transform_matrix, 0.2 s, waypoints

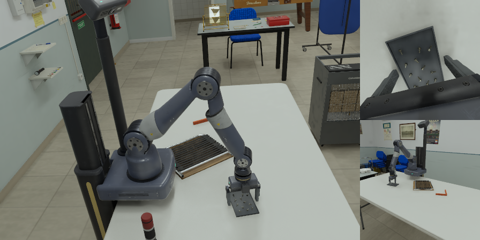R 469 -40 14, -1 0 -100, 98 21 0, 109. Base. Camera 389 -1074 986, -13 87 -48, 99 9 -10
matrix: -0.206 0.979 -0.005 0.469 0.979 0.206 0.002 -0.040 0.003 -0.005 -1.000 0.014; gripper: 0.109
base: 0.000 0.000 0.000

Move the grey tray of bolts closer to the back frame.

matrix: -0.215 0.977 -0.002 0.469 0.977 0.215 -0.004 -0.040 -0.003 -0.002 -1.000 0.014; gripper: 0.086
base: 0.000 -0.001 0.000
